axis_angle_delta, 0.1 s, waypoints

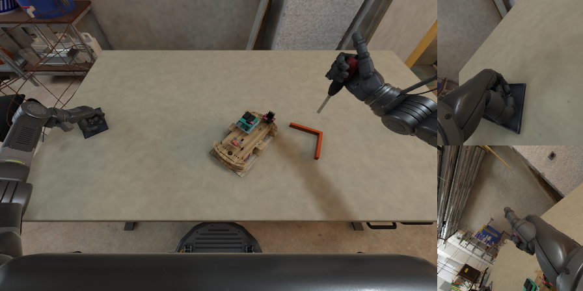R 509 -282 324, 25 96 7, 96 -26 8, 0, tips 66 94 79, 21 36 75, 5 30 66, -11 30 65, -30 56 80. L 554 520 -1, 9 -4 -100, -91 40 -9, 3, tips 17 -34 105, 18 -60 107, 6 -44 74, -10 -40 65, -21 -39 59. Base. Head 0 55. Camera 90 -1 589, 53 0 -85, 0 -100 0

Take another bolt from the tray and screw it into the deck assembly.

right position: 0.0 0.0 0.0; rotation: -0.87 0.02 0.48 0.5; thumb: -0.2 0.1 0.0; index: 0.0 0.0 -0.2; middle: 0.0 0.2 -0.2; ring: 0.0 0.1 -0.3; little: 0.0 0.1 0.1
left position: 0.1 0.0 -0.2; rotation: -0.05 0.70 0.72 0.6; gripper: 0.0; thumb: 0.1 -0.6 -0.2; index: 0.1 0.6 -0.2; middle: 0.0 0.0 -0.5; ring: 0.0 0.0 -0.5; little: 0.1 0.0 -0.4
base: 0.0 0.0 0.0
head: -0.6 0.0
